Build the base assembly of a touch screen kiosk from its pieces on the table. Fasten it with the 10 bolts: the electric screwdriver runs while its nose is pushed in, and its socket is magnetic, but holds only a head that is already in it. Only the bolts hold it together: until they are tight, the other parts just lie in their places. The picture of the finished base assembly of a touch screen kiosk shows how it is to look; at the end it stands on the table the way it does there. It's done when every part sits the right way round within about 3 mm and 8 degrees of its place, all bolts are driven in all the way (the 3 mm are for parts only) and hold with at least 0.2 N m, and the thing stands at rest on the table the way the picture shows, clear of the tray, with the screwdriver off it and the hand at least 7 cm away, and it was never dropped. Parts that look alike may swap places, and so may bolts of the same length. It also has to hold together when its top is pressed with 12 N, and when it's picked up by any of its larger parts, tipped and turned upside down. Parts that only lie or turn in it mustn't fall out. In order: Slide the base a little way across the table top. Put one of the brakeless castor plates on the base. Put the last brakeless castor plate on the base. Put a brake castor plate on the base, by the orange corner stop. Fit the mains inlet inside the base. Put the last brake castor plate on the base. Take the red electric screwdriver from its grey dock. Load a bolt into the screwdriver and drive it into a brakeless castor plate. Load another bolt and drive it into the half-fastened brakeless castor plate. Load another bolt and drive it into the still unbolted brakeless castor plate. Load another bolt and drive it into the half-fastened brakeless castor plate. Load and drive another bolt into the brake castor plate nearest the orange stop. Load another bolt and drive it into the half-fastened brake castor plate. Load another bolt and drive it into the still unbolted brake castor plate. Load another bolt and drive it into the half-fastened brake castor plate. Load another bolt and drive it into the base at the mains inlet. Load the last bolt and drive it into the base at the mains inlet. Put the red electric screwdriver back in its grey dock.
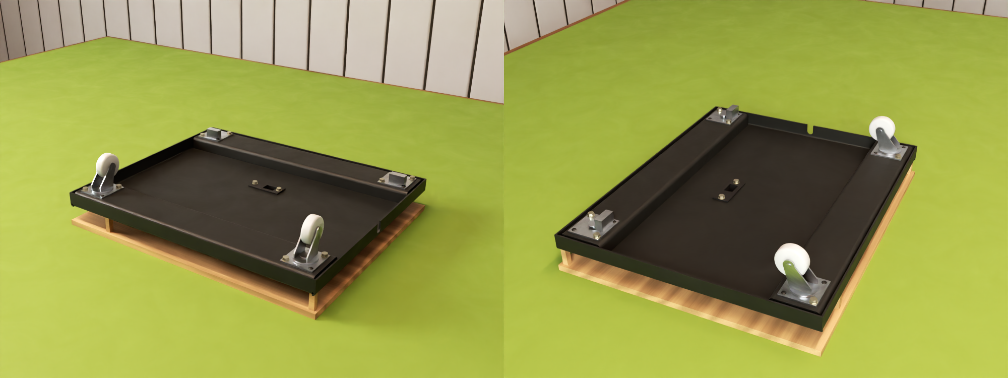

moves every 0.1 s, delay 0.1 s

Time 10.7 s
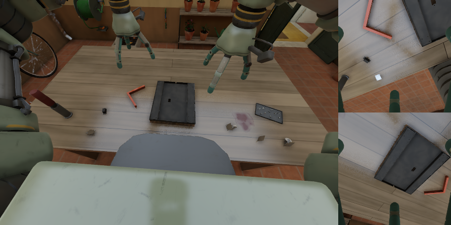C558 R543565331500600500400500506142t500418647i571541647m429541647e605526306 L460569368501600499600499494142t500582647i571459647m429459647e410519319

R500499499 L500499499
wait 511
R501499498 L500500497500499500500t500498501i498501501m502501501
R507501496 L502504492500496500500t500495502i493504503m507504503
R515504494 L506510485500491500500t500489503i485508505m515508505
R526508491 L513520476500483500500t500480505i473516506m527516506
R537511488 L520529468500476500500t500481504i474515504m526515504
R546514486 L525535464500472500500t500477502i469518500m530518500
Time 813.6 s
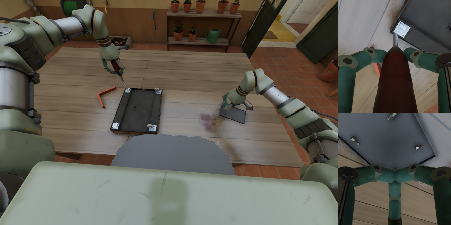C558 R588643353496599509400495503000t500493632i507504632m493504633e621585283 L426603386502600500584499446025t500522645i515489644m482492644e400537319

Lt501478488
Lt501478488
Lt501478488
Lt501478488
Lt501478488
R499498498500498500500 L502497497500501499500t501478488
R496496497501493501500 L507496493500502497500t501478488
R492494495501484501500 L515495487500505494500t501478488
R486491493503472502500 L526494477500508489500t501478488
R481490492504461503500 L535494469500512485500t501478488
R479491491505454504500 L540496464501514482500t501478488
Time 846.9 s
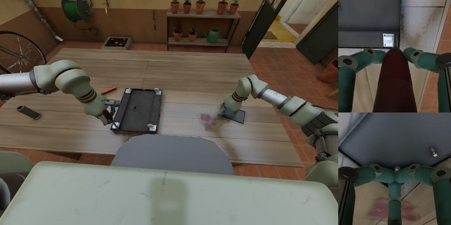C558 R583650344490599496491495400000t500493632i506505632m494504633e622579286 L428613315501600500546499411025t500522645i515488644m481493644e364545284

R500489499
R499485500
R499483500
R500485500
R500488500
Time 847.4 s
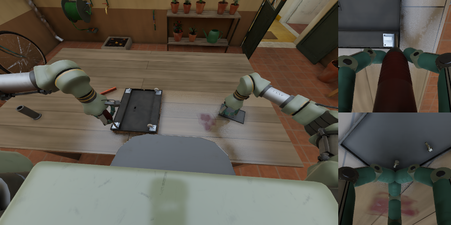C558 R584647344490599496491495401000t500493632i506505632m494504633e623577286 L428613315501600500546499411025t500522645i515488644m481493644e364545284

hold
hold
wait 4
L499507498
L499505498
L499503498
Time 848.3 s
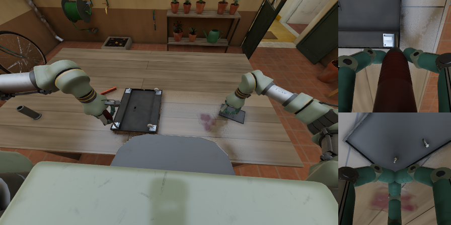C558 R584644344490599496491495401000t500493632i506505632m494504633e624576286 L428613315501600500546499411025t500522645i515488644m481493644e364545284

L499500498
L500496498
L500492498
L500488498
L499481499
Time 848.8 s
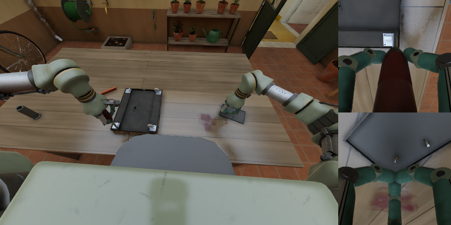C558 R584644343490599496491495401000t500493632i506505632m494504633e624575285 L428612314501600500546499411025t500522645i515488644m481492644e365544283

L499474499
L499475499
L500481498
hold
L500494499
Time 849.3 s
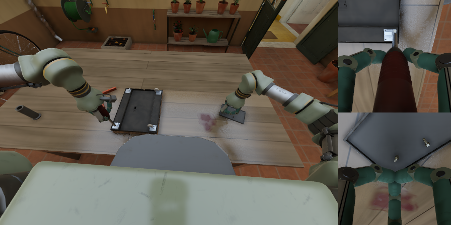C558 R584644343490599496491495401000t500493632i506505632m494504633e624575285 L428605314501600500546499411025t500522645i515488644m482492644e364541282

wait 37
Li476517482
hold
hold
hold
hold
hold
hold
Lm527514482
hold
R500500499
R499502499
R499505499
R498508498
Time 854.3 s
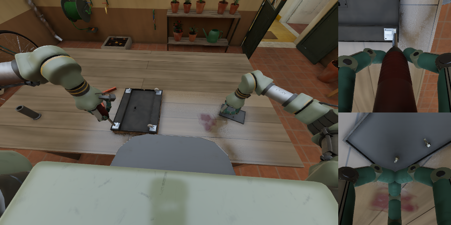C558 R584645343490599496491495401000t500493632i506505632m494504633e624576285 L428604314501600499546499411025t500522645i515488644m481492644e364541282

R499510498
R500510498
R501508499t500505497i494495496m506496495
R501506499t500502499i498497498m503498498
Rt500495500i504501500m496502499
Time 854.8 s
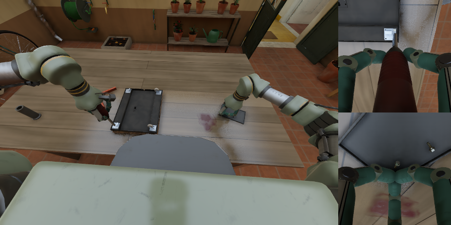C558 R584649343490599495491495401000t500493632i506505632m494504633e623578285 L428604314501600499546499411025t500522645i515488644m481492644e364541282

Rt500494500i506502500m495503500
hold
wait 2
Rt500499500i501501500m499501500
R500497499t500497500i502501500m498501500
R500495499t500498500i501501500
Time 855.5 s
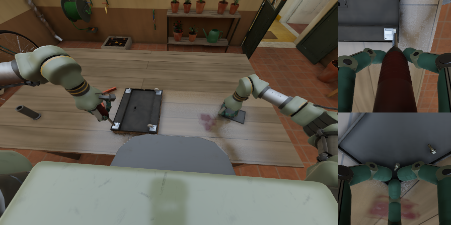C558 R584650343490599496491495401011t500487632i512507633m489507633e623578285 L428604314501600499546499411025t500522645i515488644m481492644e364541282

R500491499t500498500i502501500m498501500
R501487499
R501486499
R501488500
R500492499
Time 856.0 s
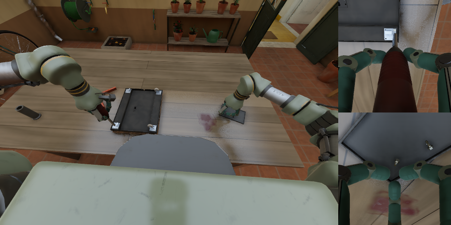C558 R584646343490599496491495401015t500484633i514508633m487508633e624577285 L428604314501600499546499411025t500522645i515488644m481492644e364541282

hold
hold
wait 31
R500498499500501500500
R501498499500506499500
R503497498500513499500
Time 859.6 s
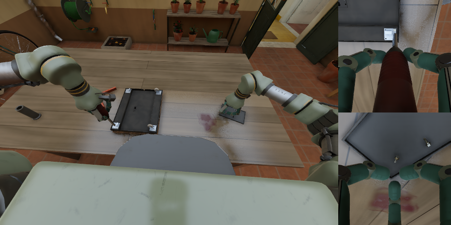C558 R584645343490599495491495401016t500484633i514508633m486508633e624576285 L428604314501600499546499411025t500522645i515488644m481492644e364541282

R505495497499525498500
R508493496499535497500
R509492496499543497500 Lt500479489
R510493496499547496500t500501500i499500500m501499499
R510495496500549497500m501500500
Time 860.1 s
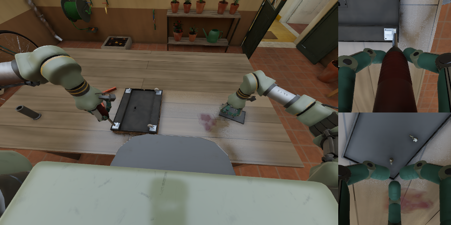C558 R586643343492600498457495410016t500484633i514508633m486508633e625576283 L428604314501600499546499411025t500522645i515488644m481492644e364541282

R510497497500550497500
R510499496501550497500
R510499496501550498500i499499500m501499500
R510499496501550498500m500499500
R510499497501550499500
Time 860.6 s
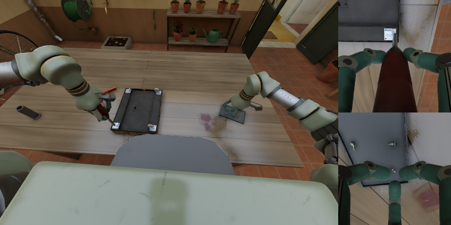C558 R590642342497600502406498467014t500485633i513508633m488507633e627580278 L428604314501600499546499411025t500522645i515488644m481492644e364541282

R510499497502550499500
R511500497502550499500
R511500497503549500500
R510503497503549500500e501506493
R510505496504548501500e502503493
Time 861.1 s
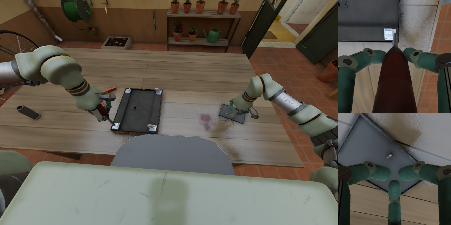C558 R595643342501600506407498536013t500485633i512507632m487507633e628584275 L428604314501600499546499411025t500522645i515488644m481492644e364541282

R509507497504545501500
R507506497503536501500
R504504497502526501500
R502502498
R500500498501506500500
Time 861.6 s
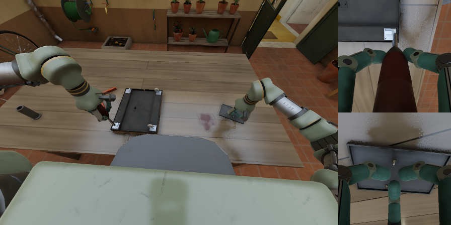C558 R598645341504600509437495577013t500485633i512507632m487507633e628585272 L428604314501600499546499411025t500522645i515488644m481492644e364541282

R500499499
hold
hold
R500499499500500500500
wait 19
Li475516481
hold
hold
hold
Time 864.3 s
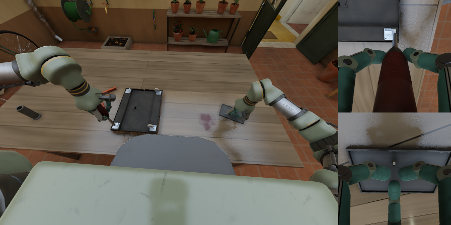C558 R598646341504599509441495581013t500485633i512507632m487507633e628586272 L428604314501600499546499411025t500522645i515488644m481492644e364541282

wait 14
Li476517481
hold
hold
hold
hold
hold
hold
hold
R501501499
R501504498
R500508498
R500511498
R500511499
R500509499
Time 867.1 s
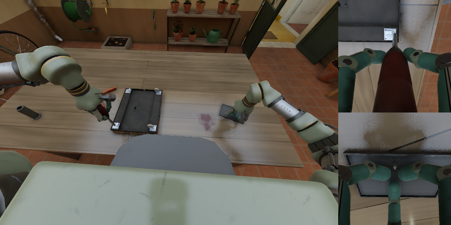C558 R598649341504600509441495581013t500485633i512507632m487507633e627587271 L428604314501600499546499411025t500522645i515488644m481492644e364541282

R499506499
R499504499
hold
hold
Rt500503501i498499501m503499500
Rt500501500i498499499m503499498
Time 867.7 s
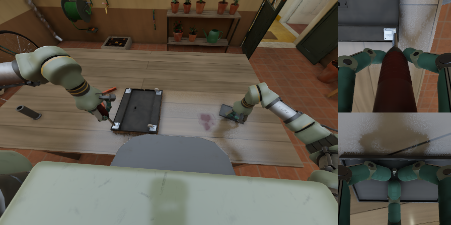C558 R598651341504599509441495581012t500486632i512507632m487507633e627589271 L428604314501600499546499411025t500522645i515488644m481492644e365541282

Rt500503499i496498498m506497497 Lm527514481
Rt500504498i493496496m508496495
R500501499t500504498
Rt500503499
hold
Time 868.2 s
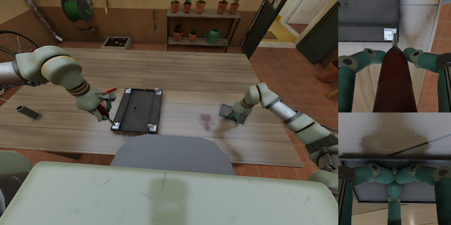C558 R598651341504599509441495581001t500491630i508504630m493503630e627589271 L428604314501600499546499411025t500522645i515488644m481492644e364541282

Rt500500501i498499500m502500500
Rt500501501
Rm502499499
Rt500501500
R500500499i497499499m503499499
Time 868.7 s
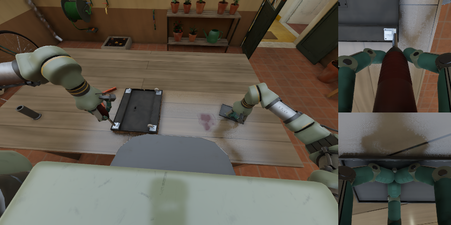C558 R598651341504599509441495581001t500491631i507504631m493503631e627589271 L428604314501600499546499411025t500522645i515488644m481492644e365541282

R500499499t500501500
R500496499
R500492499
R500487499t500502499
R500483499i497498498
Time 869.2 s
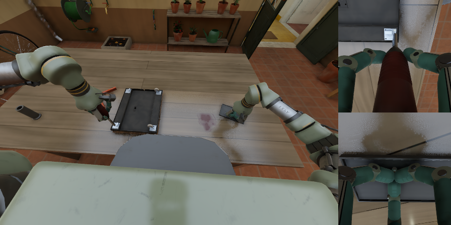C558 R598649341504599509441495581001t500491631i507504631m493503631e627588271 L428604314501600499546499411025t500522645i515488644m481492644e364541282

R500484499
R501487499
R501491499
hold
hold
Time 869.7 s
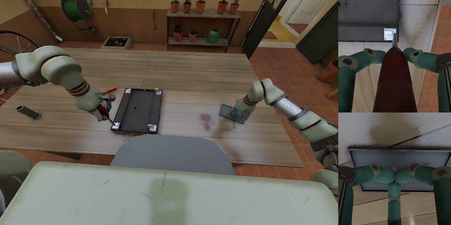C558 R598645341504599509441495581000t500491631i507504631m493503631e628586272 L428604314501600499546499411025t500522645i515488644m481492644e364541282

hold
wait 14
R498498499500497500500 L504497500500499498500
R496497499500492500500 L510496502500498495500
R491495498500481500500 L522495505499495490500
R486493497500470501500 L536494509499493485500
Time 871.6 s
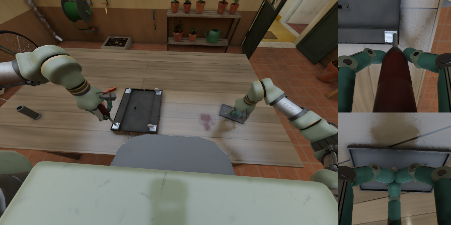C558 R597645341504600509437495578000t500491631i507504631m493503631e628585272 L429604315504600499547498412025t500522645i515488644m481492644e365541282

R482492496500460502500 L547494513498490480500
R479493497501454503500 L553495515496488476500
R478494497501451503500 L557496517495487474500
R477495496502450503500 L559497518494487473500
R476495495503450502500 L560500517494488473500e514520521
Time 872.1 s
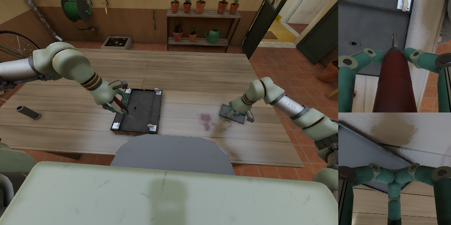C558 R589642340495599510405492530000t500491631i507504631m493503631e629583273 L450602321533594498556478420025t500522645i515488644m481492644e368545288

R476496496505450503500e500493506 L559504516493488473500
R476496496506450503500 L559508515492489473500
R476495496507450503500 L559509516491489473500
R476496495507450503500 L558512516491490474500
R476498496508450503500 L555514515490491475500
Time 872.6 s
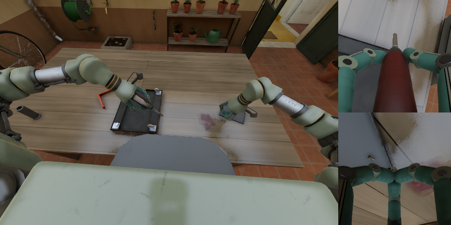C558 R579641338484598509409490459000t500491631i507504631m493503631e629579274 L475605328566575496554449433025t500522645i515487644m481493644e374554296

R476497497509450503500 L550515512492493479500
R476497497511451503500 L544516509494494485500
R476495497512451503500 L535515505497496491500
R476495496513451503500 L525512502
R476495496514451504500 L515507500500499498500i476518481
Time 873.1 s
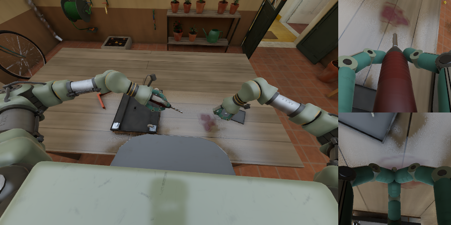C558 R569640336474596508459497409000t500491631i507504631m493503631e629578276 L494611333582557496545431444025t500522645i515487644m481493644e383570303

R476495496515452504500 L507503499500500499500
R476495496515452504500
R476495496516453503500
R476495496517453503500
R476494496519453504500
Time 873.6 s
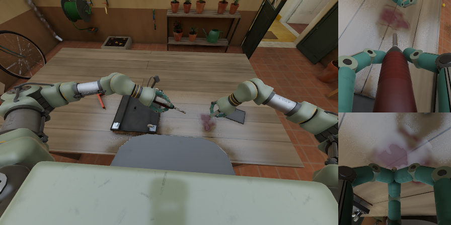C558 R559639335464593507526517405000t500491631i507504631m493503631e628577279 L497613333583556496544430444025t500522645i515488644m481493644e386572305

R475494495520453504500
R475495495521454504500
R474497496521455504500
R474497497522455504500
R474498497523455504500
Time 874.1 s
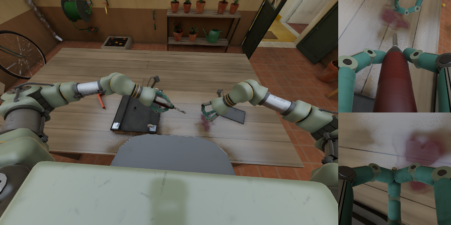C558 R549637333454589506575542448000t500491631i507504631m493503631e626577281 L497613333583556496544430444025t500522645i515488644m481493644e386572305

R475497497524456505500
R476497496525456505500
R476497496526457505500
R476497496527457505500
R477496497528458505500
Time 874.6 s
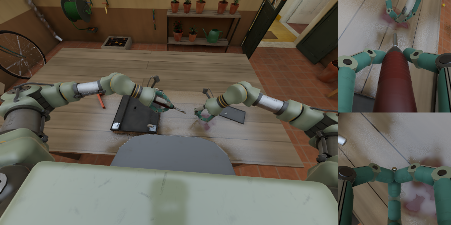C558 R537636332445583504581553525000t500491631i507504631m493503631e623579285 L497613333583556496544430444025t500522645i515488644m481493644e386572305

R477496497528459505500
R477496496528461505500
R480497496525466504500
R485497497520474503500
R490498498513483502500
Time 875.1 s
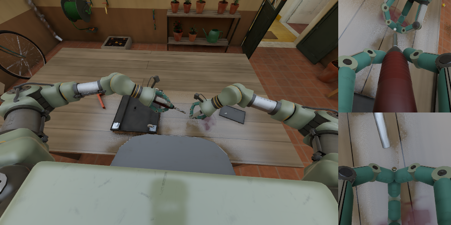C558 R529635332438578503553539575000t500491631i507504631m493503631e621580287 L497613333583556496544430444025t500522645i515488644m481493644e386572305

R495498498507491501500
hold
hold
R500499499
hold
hold
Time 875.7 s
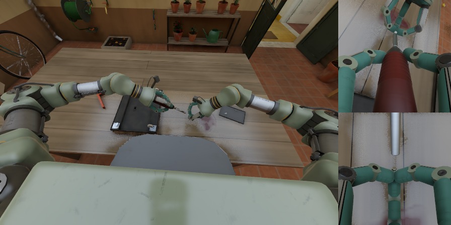C558 R527635331437577502543533584000t500491631i507504631m493503631e620580288 L497613333583556496544430444025t500522645i515488644m481493644e386572305

Lm527513481
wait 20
Lm528513481
hold
hold
hold
hold
hold
R497496499500499500500
R493493500
R491492501500499499500 Lt500480490
R491493500
R493495500
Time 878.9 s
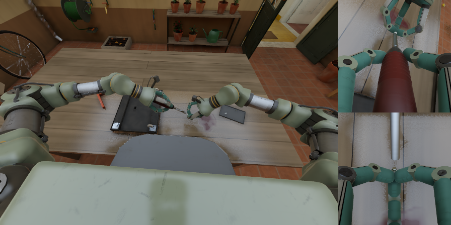C558 R526634332437577502543533584000t500491631i507504631m493503631e619580289 L497613333583556496544430444025t500522645i515488644m481492644e386572305

R495496499
R497497499
R497497499
hold
R498498500
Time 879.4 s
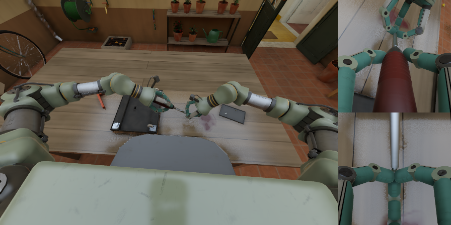C558 R524633332437578502543533584000t500491631i507504631m493503631e618580291 L497613333583556496544430444025t500522645i515488644m481492644e386572305

hold
R499499500
hold
R499499499
R499499499500500499500
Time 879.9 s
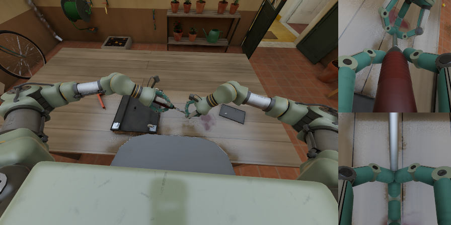C558 R523633332437578502543533584000t500491631i507504631m493503631e617580291 L497613333583556496544430444025t500522645i515488644m482492644e386572305

R498499499499500497500
R498498499499499494500
R498497499499499491500m504498498
R499496499500500490500t500503499i496498498
R499496499500500491500i495498497m505498497
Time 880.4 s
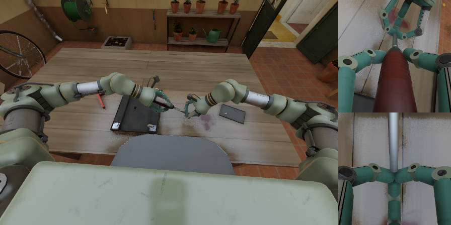C558 R523633332442581501544531584000t500491631i507504631m493503631e616578294 L497613333583556496544430444025t500522645i515487644m481492644e386572305

R500497499500500494500t500502499i496498498m504498498 L500497498495497500500
R500497499500500496500t500502499 L501497498490493501500
L501496498493495501500
L501497498503502500500
R499500499 L501498498513509499500
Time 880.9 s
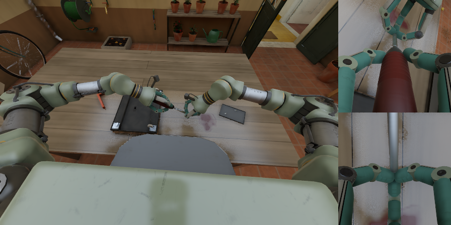C558 R523632332449586501547527584000t500491632i507504632m493503632e614575297 L497613333582556496548427452025t500522645i515487644m482492644e386572305

L501498498518513498500
L500498498510507499500
L500497499498499500500
L500497499492494500500
L499497499
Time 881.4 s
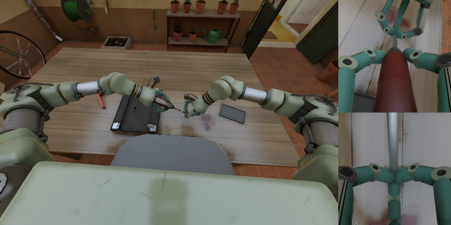C558 R523632332449586501547527584000t500491632i507504632m493503632e614575297 L497613333582557496543433440025t500521645i515487644m481492644e386572305

L497495498
R500499498 L493492499
L490490499
R501498498 L488489499
R500499499t500503498i495498497m505498497 L490492499
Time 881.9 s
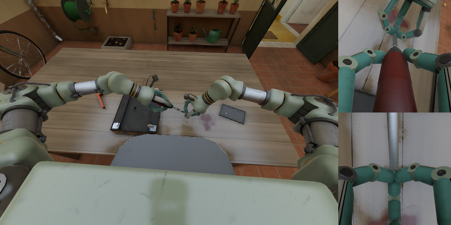C558 R523632332449586501547527584000t500491632i507504632m493503632e614575297 L495611333583556496545431444025t500522645i515487644m482492644e384571304

Rt500504498i495497496m505497496
R500499499i494497496m506497496 L501499499
Rt500505497i493496495m507497495 Lm527514481
Rm507496495
hold
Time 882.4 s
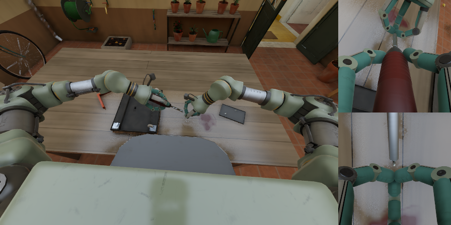C558 R523632332449586501547527584000t500492632i507504632m493503632e614575297 L494610333583556496544430444025t500522645i515487644m482492644e383570303

hold
hold
hold
hold
hold
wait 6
